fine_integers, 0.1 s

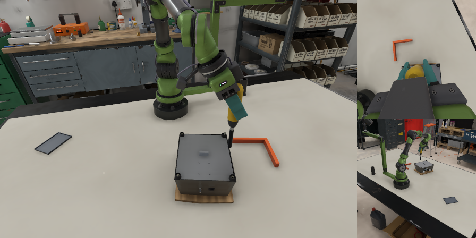R 439 103 243, 11 49 -86, 98 -21 1, 35. Camera 825 -128 505, -82 16 -56, 22 97 -4
43936,10303,24345,-21435,-17269,-5892,3491

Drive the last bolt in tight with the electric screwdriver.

39707,11885,24347,-21412,-17330,-5808,0
